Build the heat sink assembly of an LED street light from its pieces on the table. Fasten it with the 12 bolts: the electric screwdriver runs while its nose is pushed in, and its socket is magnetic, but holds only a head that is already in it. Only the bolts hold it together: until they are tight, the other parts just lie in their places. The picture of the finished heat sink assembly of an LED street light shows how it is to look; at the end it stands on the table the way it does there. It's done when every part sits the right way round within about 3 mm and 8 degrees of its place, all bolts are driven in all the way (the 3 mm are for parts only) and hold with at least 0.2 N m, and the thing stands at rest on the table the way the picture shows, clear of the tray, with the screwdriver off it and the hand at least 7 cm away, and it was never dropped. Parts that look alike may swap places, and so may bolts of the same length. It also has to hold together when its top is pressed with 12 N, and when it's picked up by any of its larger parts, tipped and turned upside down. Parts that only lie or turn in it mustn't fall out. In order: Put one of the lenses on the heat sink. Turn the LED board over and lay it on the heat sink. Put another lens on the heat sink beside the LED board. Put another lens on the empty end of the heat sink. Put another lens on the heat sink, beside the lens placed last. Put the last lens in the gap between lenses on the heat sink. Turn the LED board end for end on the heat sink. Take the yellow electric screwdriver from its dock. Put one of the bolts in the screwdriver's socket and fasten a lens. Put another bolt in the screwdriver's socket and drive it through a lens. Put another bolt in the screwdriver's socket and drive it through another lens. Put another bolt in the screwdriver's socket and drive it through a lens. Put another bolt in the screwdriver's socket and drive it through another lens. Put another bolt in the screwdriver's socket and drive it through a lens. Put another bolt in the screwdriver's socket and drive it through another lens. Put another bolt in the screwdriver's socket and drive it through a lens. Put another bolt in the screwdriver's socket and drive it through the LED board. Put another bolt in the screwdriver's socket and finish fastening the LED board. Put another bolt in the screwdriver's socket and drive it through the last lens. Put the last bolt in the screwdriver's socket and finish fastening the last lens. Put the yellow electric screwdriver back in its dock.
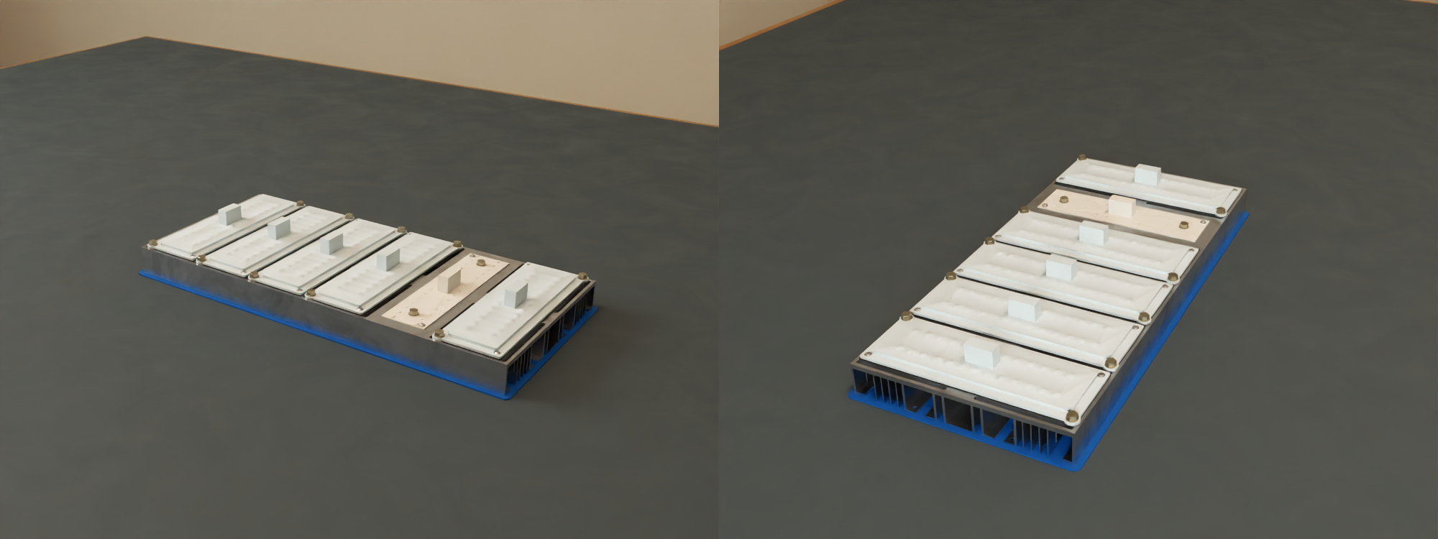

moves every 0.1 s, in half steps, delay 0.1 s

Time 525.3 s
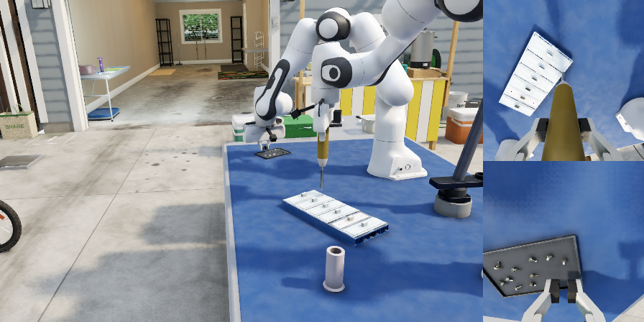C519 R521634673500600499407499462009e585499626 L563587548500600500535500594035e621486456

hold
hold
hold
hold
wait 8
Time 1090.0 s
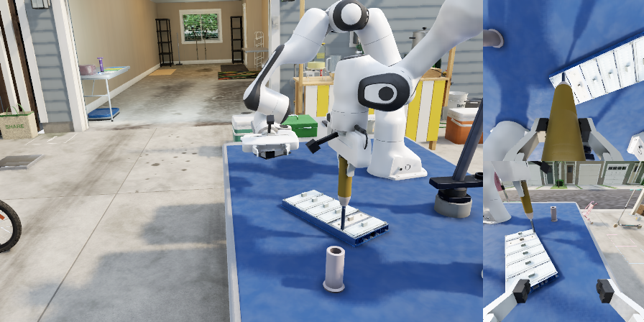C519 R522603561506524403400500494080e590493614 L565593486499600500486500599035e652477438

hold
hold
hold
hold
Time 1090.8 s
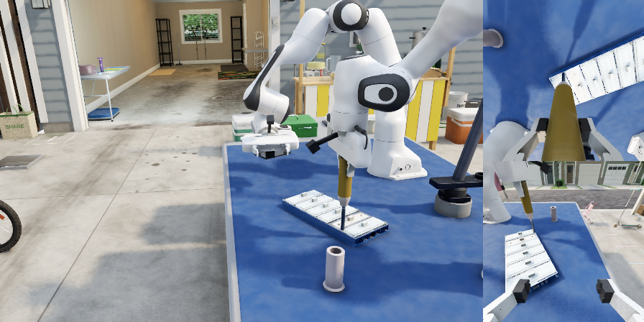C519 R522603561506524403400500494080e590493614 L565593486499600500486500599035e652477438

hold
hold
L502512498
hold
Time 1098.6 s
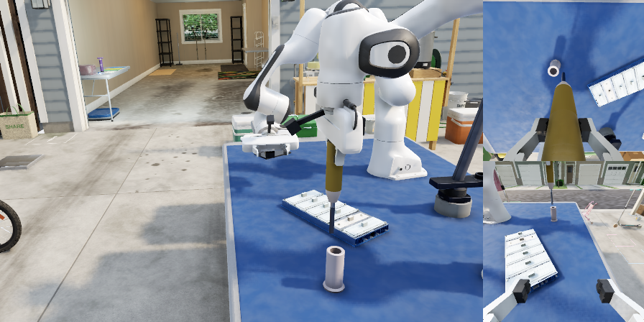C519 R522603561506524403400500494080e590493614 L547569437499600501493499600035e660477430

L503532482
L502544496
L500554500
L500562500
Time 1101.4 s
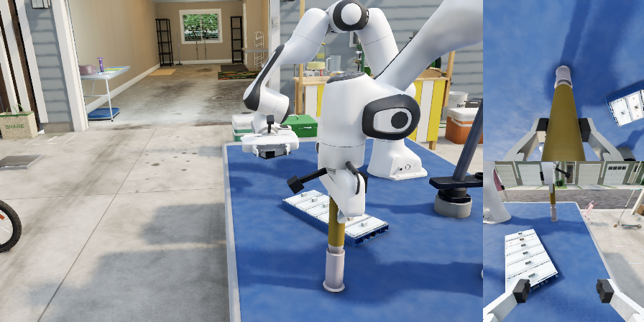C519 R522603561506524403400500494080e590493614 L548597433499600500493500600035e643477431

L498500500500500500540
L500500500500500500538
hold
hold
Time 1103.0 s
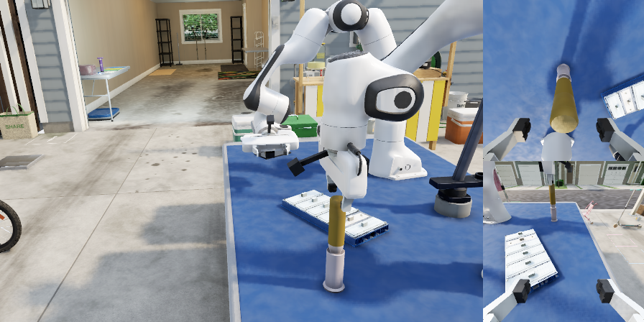C519 R522603561506524403400500494080e590493614 L548586433498600500493500600080e651476431

L498464500
L500480500
hold
hold
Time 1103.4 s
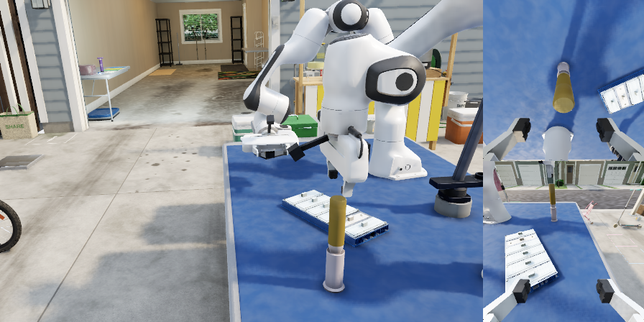C519 R522603561506524403400500494080e590493614 L548580433498600500493500600080e655477430

hold
hold
hold
hold
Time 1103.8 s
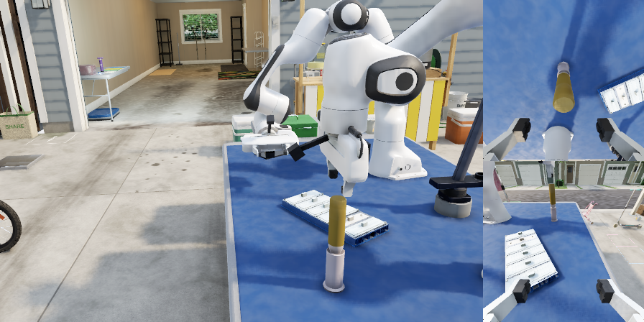C519 R522603561506524403400500494080e590493614 L548580433499600500493500600080e656477430

hold
hold
hold
hold
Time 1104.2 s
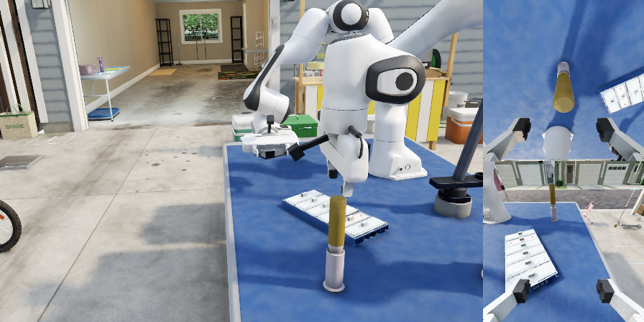C519 R522603561506524403400500494080e590493614 L548580433499600500493500600080e656477430

done
